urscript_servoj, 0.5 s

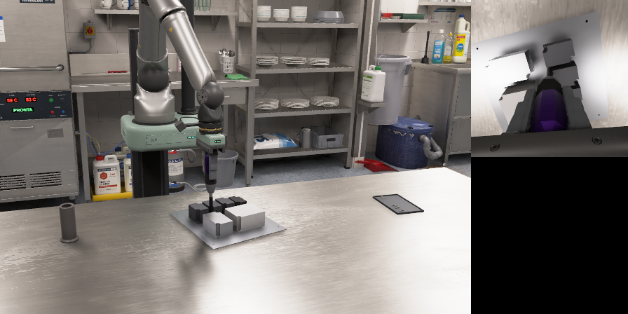R joints 11 37 26 116 -31 32 -58, 495 77 151, 3 -1 -100, -100 -9 -3, 31. Torso joints 584. Base. Camera 1755 -285 595, -90 31 -29, 32 95 2
servoj([0.1925, 0.6414, 0.4491, 2.0307, -0.5472, 0.5592, -1.0045])
rq_move(184)
set_torso([0.584])
set_base([0.000, 0.000, 0.0000])

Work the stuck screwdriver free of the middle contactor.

servoj([0.1756, 0.6212, 0.4291, 2.0688, -0.5674, 0.5002, -0.9731])
rq_move(254)
set_base([0.000, 0.000, 0.0002])
